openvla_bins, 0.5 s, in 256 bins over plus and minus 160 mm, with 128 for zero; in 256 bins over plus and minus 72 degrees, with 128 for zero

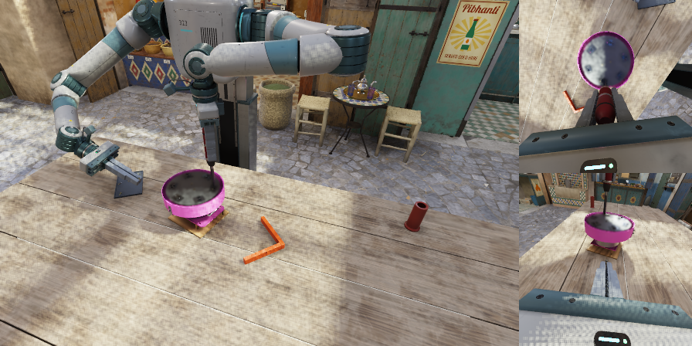R -417 24 979, 85 53 5, -32 58 -75, 3. L -141 -58 839, -1 80 60, -27 -58 77, 30. Base. Camera 698, 2 -81 -59

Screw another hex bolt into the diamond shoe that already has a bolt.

143 140 124 119 141 111 12 128 128 128 128 128 128 39 128 128 128
